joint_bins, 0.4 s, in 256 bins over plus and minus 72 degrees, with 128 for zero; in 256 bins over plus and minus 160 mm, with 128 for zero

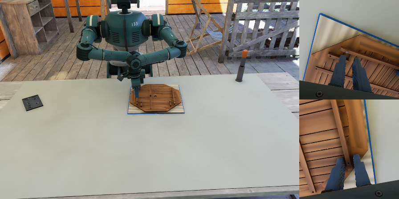R joints 84 3 -105 108 -108 80 -71, 321 61 30, 14 1 -99, 0 -100 -1, 18. L joints 82 21 -88 87 -97 92 -17, 476 61 78, -4 4 -100, -99 -12 4, 14. Torso joints 323. Base. Camera 1610 95 793, -83 3 -55, 5 100 -1

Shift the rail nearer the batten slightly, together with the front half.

128 128 128 128 128 128 128 42 127 130 127 131 126 123 95 32 128 128 128 128
